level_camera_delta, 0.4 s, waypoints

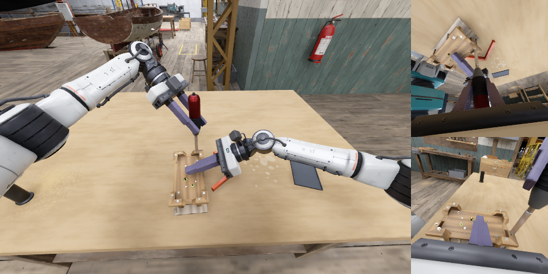R -55 430 292, -89 46 -7, -9 0 100, 0. L -22 297 371, 64 69 -35, 47 1 88, 36. Base. Camera 1276, 0 68 73, 100 0 0

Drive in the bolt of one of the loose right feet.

R501506499500500500500 L500501502501488500464 B500500500
